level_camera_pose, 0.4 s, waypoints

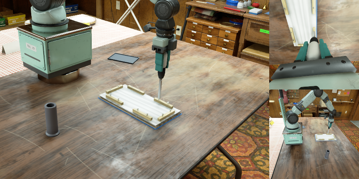R 128 480 1134, 0 100 0, 56 0 83, 35. Camera 655, 2 46 89, 100 -5 0
R532620534500600500556500583035

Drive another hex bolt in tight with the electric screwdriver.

R532621534500600500556500583025
